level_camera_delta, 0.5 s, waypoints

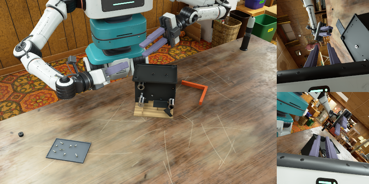R -64 551 855, 71 11 70, 64 -51 -57, 19. L 21 490 874, -72 26 -64, 25 96 12, 32. Base. Camera 798, 0 63 78, 100 1 0

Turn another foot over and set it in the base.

R548456495528505477481 L498501498500500500500 B500500500
